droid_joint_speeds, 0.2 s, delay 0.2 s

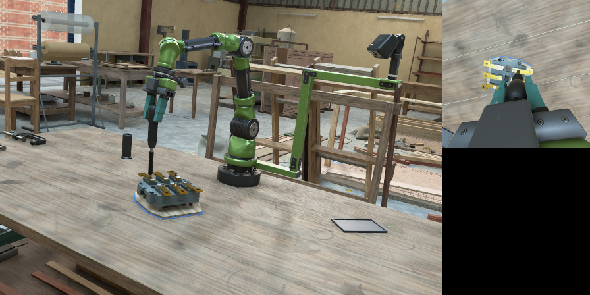R joints 7 10 -7 90 -17 78 -33, 434 -87 277, 25 -1 -97, -6 -100 -1, 35. Camera 1481 820 532, -83 -51 -23, -54 83 10

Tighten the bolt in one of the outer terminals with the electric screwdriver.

[-0.01, -0.01, 0.00, 0.04, 0.01, -0.04, 0.02, 1.00]
